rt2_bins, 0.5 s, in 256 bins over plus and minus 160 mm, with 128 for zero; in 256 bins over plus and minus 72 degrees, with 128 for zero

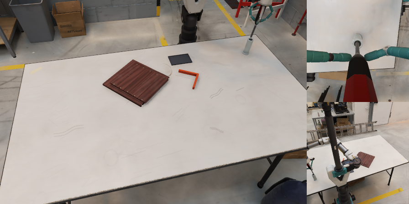R 349 304 981, 0 0 -100, -81 59 0, 27, tips 0 -20 167, 18 10 167, -16 10 167. Base. Camera 1486 -702 1783, -63 18 -76, 26 96 1

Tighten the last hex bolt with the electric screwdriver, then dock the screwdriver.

0 128 128 128 128 128 128 238 128 128 128 128 128 127 128 128 128 128 128 128
